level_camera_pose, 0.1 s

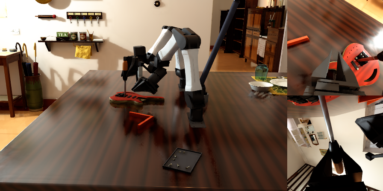R -104 353 1586, -45 6 -89, 89 1 -45, 29. L -48 407 1490, -69 65 -32, -43 -1 90, 20. Camera 1262, 0 28 96, 100 -1 0
R474588647455506411589501455029 L488602623431565468457499590020

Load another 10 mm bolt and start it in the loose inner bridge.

R474588646455506411589501455019 L489603612440570461445498583020
